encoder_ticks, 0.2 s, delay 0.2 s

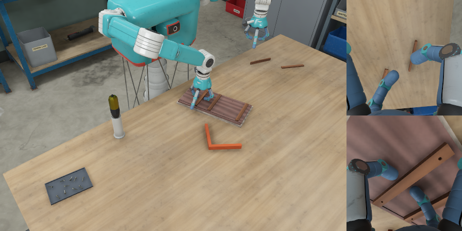R joints 101 29 -104 98 -83 60 -114, 416 -50 14, 0 0 -100, 95 33 0, 26, tips 0 -20 111, 96 0 109, 0 20 111, -96 0 108. L joints 77 84 -60 119 -78 92 -92, 399 330 179, 1 0 -100, -83 -55 -1, 27, tips 0 20 111, 96 0 108, 0 -20 111, -96 0 109. Torso joints 351. Base. Camera 1155 -854 903, -56 48 -68, 65 76 0
3197,2383,863,3166,1103,2725,752,26,0,-20,111,96,0,109,0,20,111,-96,0,108,2923,2999,1368,3407,1158,3097,1000,27,0,20,111,96,0,108,0,-20,111,-96,0,109,351,0,0,2048

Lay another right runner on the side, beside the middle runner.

3202,2387,868,3169,1109,2730,750,27,0,-20,112,96,0,109,0,21,112,-96,0,109,2914,3005,1364,3406,1153,3089,1039,29,0,21,111,96,0,109,0,-21,111,-96,0,108,351,0,0,2048
